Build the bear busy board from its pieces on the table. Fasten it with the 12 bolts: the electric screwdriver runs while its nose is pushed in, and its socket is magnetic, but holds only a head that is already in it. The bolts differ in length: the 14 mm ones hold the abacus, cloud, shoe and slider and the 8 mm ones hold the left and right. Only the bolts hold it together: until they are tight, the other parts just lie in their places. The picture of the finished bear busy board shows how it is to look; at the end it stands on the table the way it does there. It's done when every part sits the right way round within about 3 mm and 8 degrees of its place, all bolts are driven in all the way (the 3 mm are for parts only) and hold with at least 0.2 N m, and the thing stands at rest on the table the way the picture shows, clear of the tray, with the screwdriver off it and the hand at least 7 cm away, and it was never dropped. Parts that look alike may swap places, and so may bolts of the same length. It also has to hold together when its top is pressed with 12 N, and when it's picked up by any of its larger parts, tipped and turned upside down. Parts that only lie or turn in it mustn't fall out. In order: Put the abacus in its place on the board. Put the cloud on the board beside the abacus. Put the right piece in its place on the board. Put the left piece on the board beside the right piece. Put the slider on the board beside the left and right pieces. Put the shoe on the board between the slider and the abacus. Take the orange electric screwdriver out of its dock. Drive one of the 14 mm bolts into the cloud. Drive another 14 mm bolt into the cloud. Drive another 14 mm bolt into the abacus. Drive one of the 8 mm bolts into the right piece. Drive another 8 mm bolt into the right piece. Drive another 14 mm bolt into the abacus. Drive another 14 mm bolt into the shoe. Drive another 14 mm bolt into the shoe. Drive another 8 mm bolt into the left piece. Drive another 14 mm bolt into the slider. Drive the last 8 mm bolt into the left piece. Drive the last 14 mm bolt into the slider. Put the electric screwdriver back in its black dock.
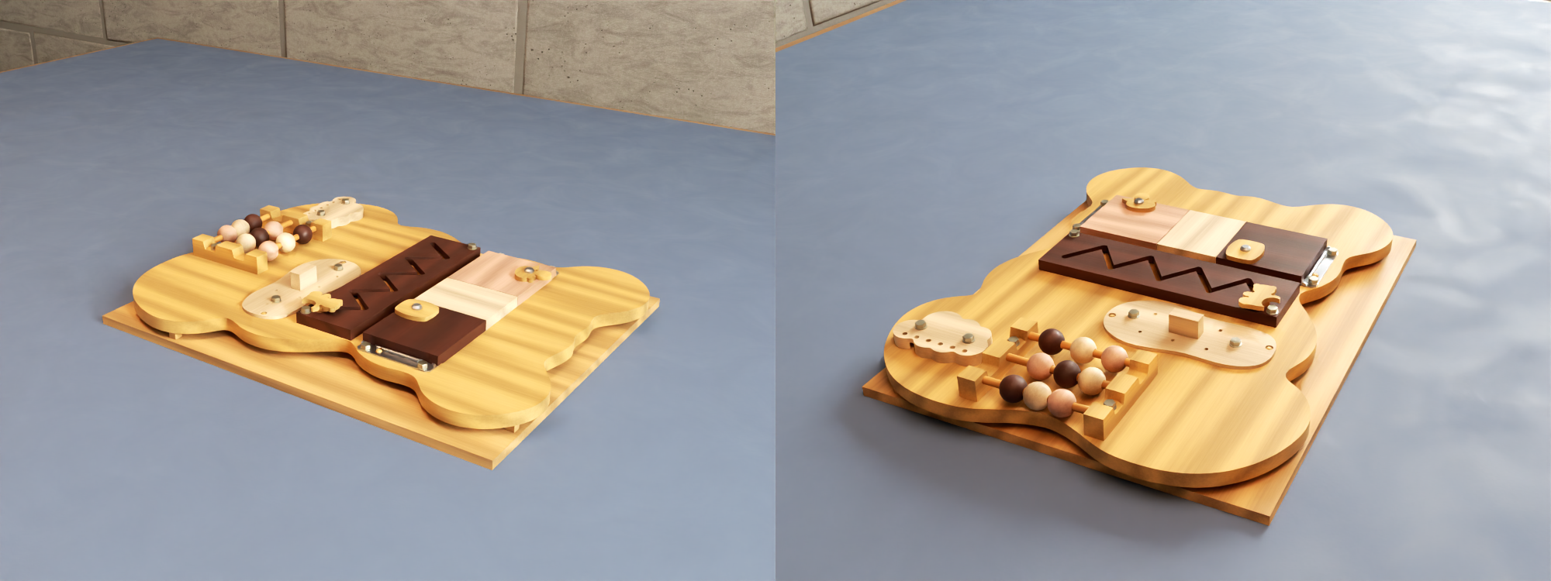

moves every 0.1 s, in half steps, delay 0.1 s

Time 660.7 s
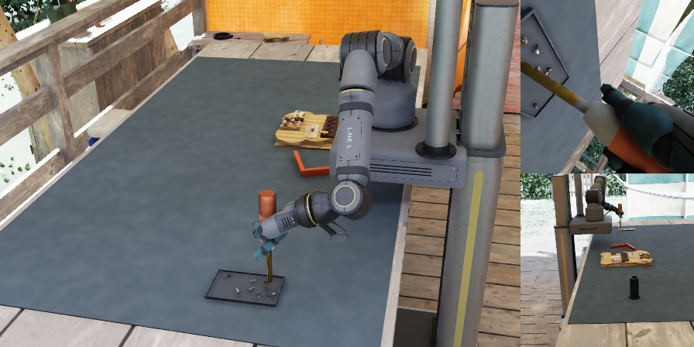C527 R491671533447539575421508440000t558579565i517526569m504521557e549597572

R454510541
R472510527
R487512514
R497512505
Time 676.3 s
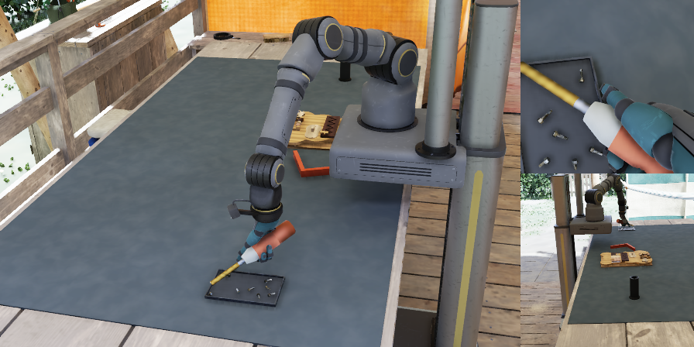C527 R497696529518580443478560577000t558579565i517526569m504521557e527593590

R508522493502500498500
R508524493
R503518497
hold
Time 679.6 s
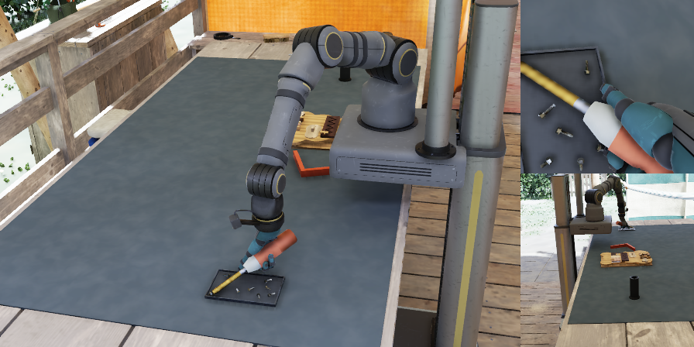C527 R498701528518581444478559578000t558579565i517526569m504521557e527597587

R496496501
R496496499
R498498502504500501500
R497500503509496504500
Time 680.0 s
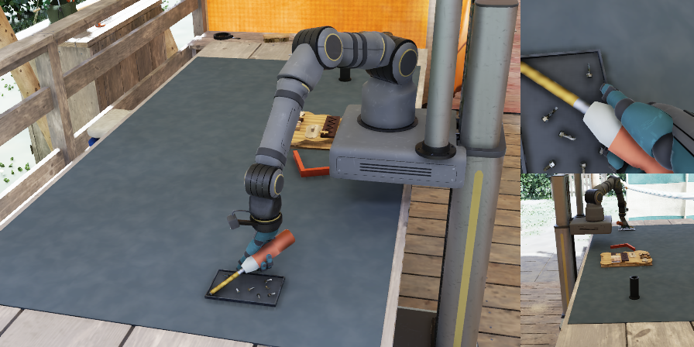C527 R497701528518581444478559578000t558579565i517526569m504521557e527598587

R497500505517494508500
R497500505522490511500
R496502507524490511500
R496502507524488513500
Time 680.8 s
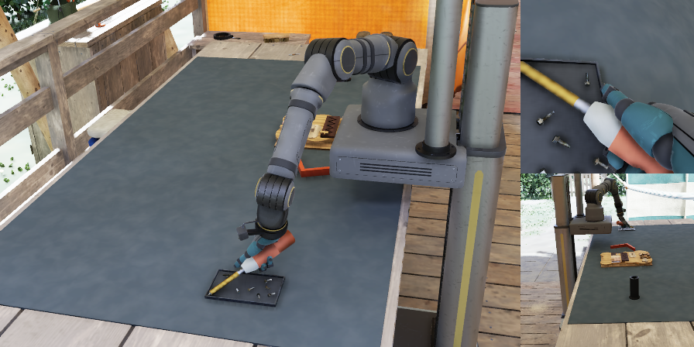C527 R496702530512593465464537586000t558579565i517526569m504521557e533602580

R496500507524488511500
R496500509524488511500
R494500507524488511500
R494500509526488514500
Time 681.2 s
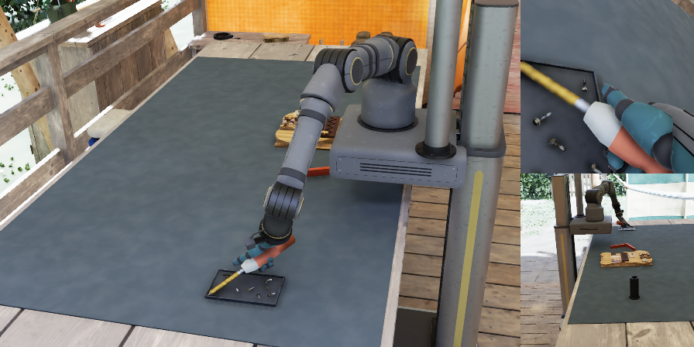C527 R496703532507598480456521587000t558579565i517526569m504521557e537607576

R494498507524488513500
R494498509524488511500
R496498507519492508500
hold
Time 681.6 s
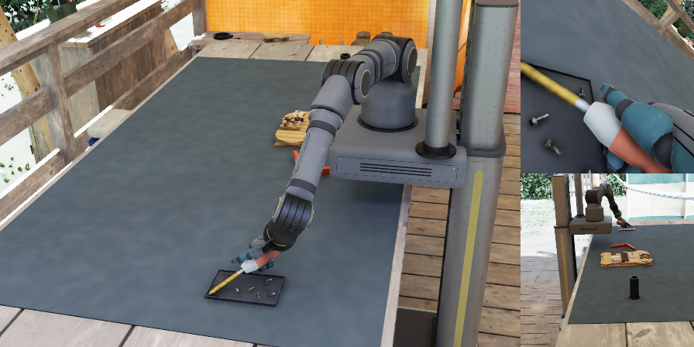C527 R495703533500600495449504586000t557579565i517526569m504521557e541612573

hold
R498498502502498500500
hold
hold
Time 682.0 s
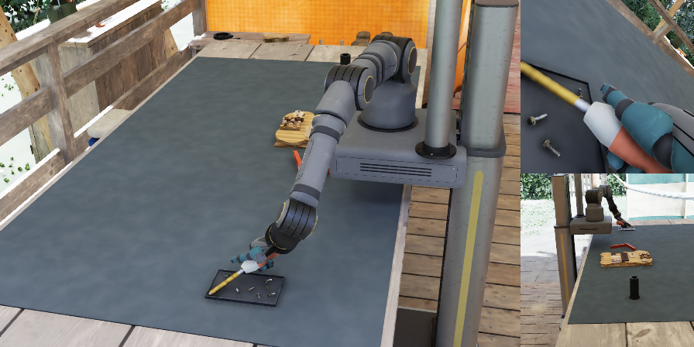C527 R494703534498600500448499585000t557579565i517526569m504521557e542614572

hold
hold
hold
hold
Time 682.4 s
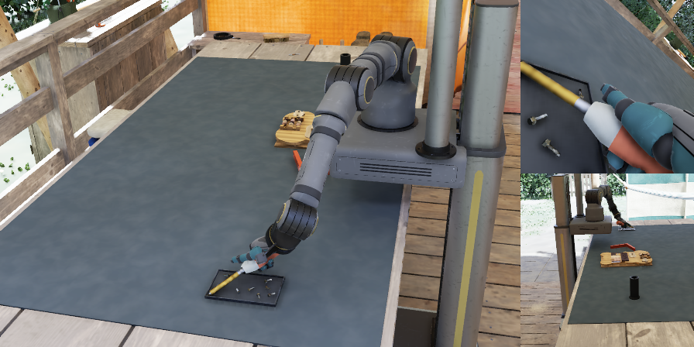C527 R494703534497600500447498585000t557579565i517526569m504521557e542614572

hold
hold
hold
hold
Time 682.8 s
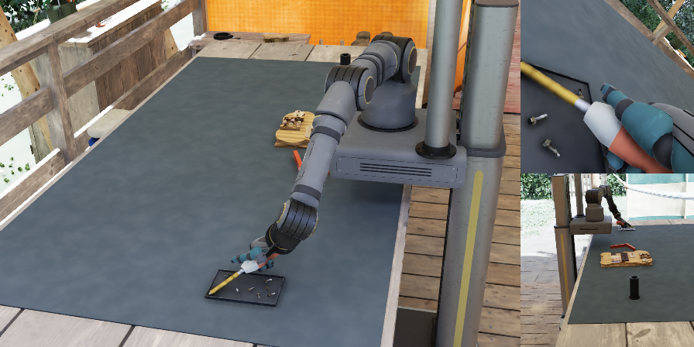C527 R494703534497600500447498585000t557579565i517526569m504521557e542614572

hold
hold
hold
hold
hold
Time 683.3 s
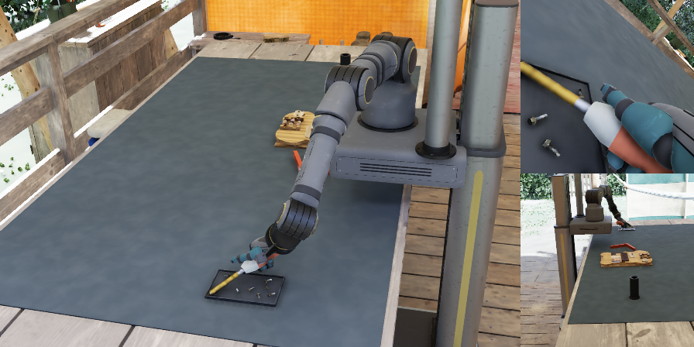C527 R494703534497600500447498585000t557579565i517526569m504521557e542614572

hold
hold
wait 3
R498496500498500498500
R500498500493502494500
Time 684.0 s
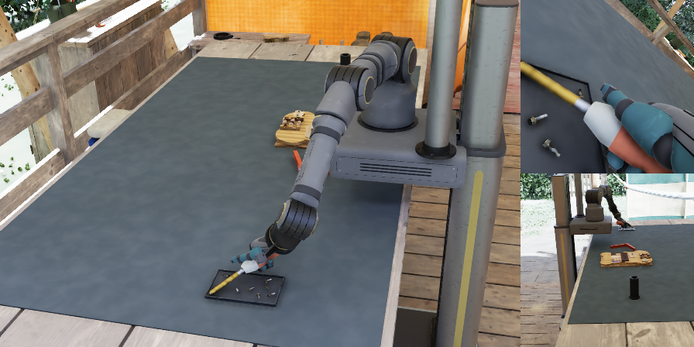C527 R494703534497600500448498585000t557579565i517526569m504521557e542614572

R500496498486506491500
R501496496480508490500
R501496496478510487500
R503494497476510487500
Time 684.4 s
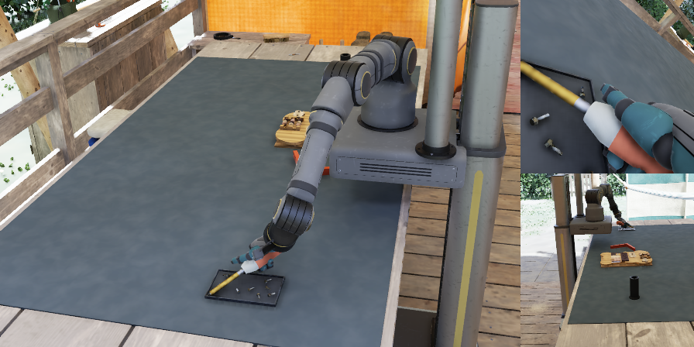C527 R495703533501600493450507586000t557579565i517526569m504521557e540611573

R503494495476512487500e473474523
R503494495476510487500
R501494494476510487500
R501494496476510487500
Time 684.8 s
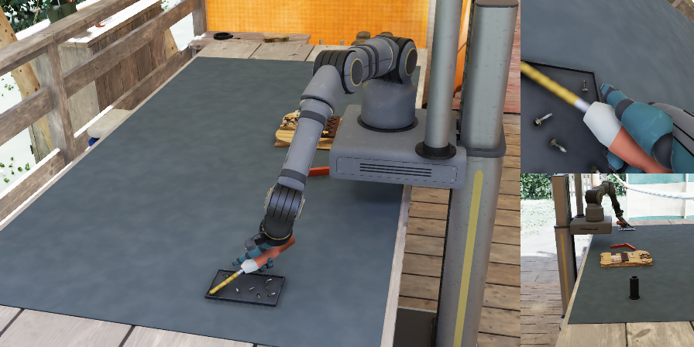C527 R495703531508597478457523587000t557579565i517526569m504521557e536606577

R501494496476512487500
R501494496476512487500
R501492494476510487500
R501492496476510487500
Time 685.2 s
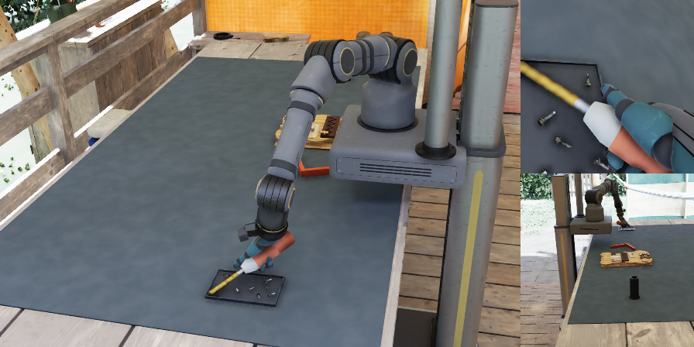C527 R496702529513592463466539585000t557579565i517526569m504521557e532602581

R501492496476510487500
R500494498476512487500
R500494498480510490500
hold
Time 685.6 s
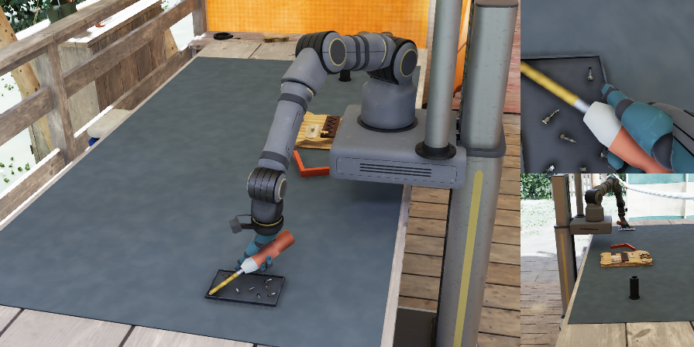C527 R496701528517584449475554580000t557579565i517526569m504521557e528599586

R500494500495502497500
R500496502
hold
hold
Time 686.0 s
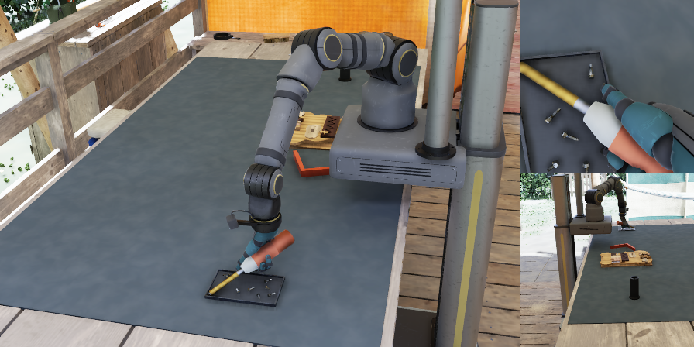C527 R496701527518580443479559578000t557579565i517526569m504521557e527599588

hold
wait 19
R501496504
R505494505
R507492508
